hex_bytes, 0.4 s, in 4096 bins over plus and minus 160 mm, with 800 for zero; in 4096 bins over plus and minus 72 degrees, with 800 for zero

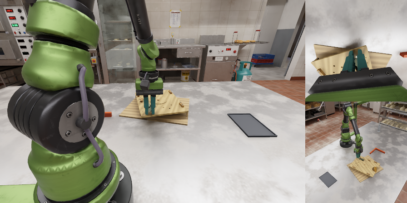R -14 264 482, 0 100 0, -100 0 -7, 13. Camera 314, -1 43 90, 100 1 0

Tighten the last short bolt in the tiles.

800800800800800800E41
